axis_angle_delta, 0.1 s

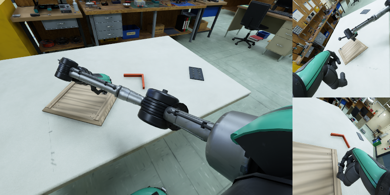R 613 -77 79, 2 -5 -100, 33 -94 5, 1, tips 18 35 106, 18 58 107, 6 45 63, -10 43 56, -22 42 51. L 471 269 333, 0 0 -100, -71 71 0, 17, tips 17 -24 106, 17 -70 108, 7 -44 74, -10 -40 66, -22 -40 59. Base. Head -27 40. Camera 135 -38 525, 59 -35 -73, -45 -89 6

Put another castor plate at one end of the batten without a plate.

right position: 0.0 0.0 0.0; gripper: 0.0; thumb: 0.1 0.5 -0.2; index: 0.1 -0.5 -0.2; middle: 0.0 0.0 0.0; ring: 0.0 0.0 0.0; little: 0.0 0.0 0.0
left position: 0.0 0.0 0.0; gripper: 1.7; thumb: 0.0 0.0 0.0; index: -0.1 0.0 0.0; middle: 0.0 0.0 -0.1; ring: 0.0 0.0 0.0; little: 0.0 0.0 0.0
base: -2.5 3.3 -0.1
head: 0.1 0.0
